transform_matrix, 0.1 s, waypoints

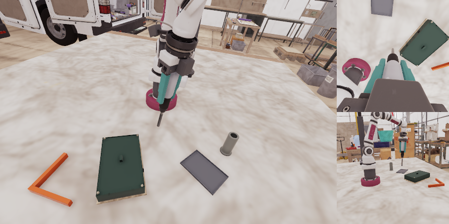R 324 87 1014, -10 -14 -99, 84 -54 -1, 34. Camera 697 155 1258, -78 -12 -62, -23 97 10
matrix: 0.535 0.839 -0.102 0.324 0.828 -0.544 -0.136 0.087 -0.169 -0.012 -0.986 1.014; gripper: 0.034

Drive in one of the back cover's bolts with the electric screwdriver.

matrix: 0.553 0.828 -0.088 0.333 0.819 -0.560 -0.127 0.047 -0.154 -0.002 -0.988 1.009; gripper: 0.000
